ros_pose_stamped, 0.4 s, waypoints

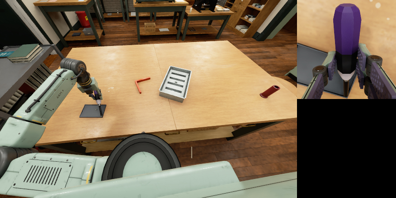R 662 266 831, 12 3 -99, 19 -98 -1, 30. Base. Head -8 54. Camera 229 -10 1340, 58 -8 -81, -14 -99 0
pose: {position: {x: 0.6616, y: 0.2662, z: 0.8305}, orientation: {x: -0.994, y: -0.093, z: -0.060, w: 0.009}}
gripper: {position: 0.0302}
base: {forward: 0.0000, left: 0.0000, turn_left: 0.000}
head: {pan: -0.138, tilt: 0.942}

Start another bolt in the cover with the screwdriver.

pose: {position: {x: 0.6591, y: 0.2620, z: 0.8296}, orientation: {x: -0.995, y: -0.081, z: -0.054, w: 0.006}}
gripper: {position: 0.0000}
base: {forward: 0.0001, left: 0.0005, turn_left: 0.000}
